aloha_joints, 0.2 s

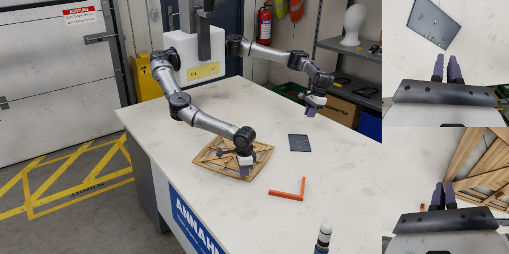R joints 76 16 -84 44 -101 81 -35, 695 -185 44, 0 0 -100, -89 45 0, 6. L joints 74 44 -73 77 92 -89 -75, 604 285 134, -8 -25 -97, -96 28 0, 12. Torso joints 263. Base. Camera 1524 -851 896, -77 40 -51, 49 87 -6
[1.295, 0.761, -1.274, 1.339, 1.611, -1.559, -1.309, 0.12, 1.318, 0.287, -1.468, 0.776, -1.763, 1.418, -0.613, 0.06, 0.263, 0.000, 0.000, 0.000]

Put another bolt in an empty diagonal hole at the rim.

[1.296, 0.760, -1.274, 1.339, 1.611, -1.560, -1.309, 0.12, 1.317, 0.285, -1.468, 0.772, -1.763, 1.418, -0.615, 0.00, 0.263, 0.000, 0.000, 0.000]
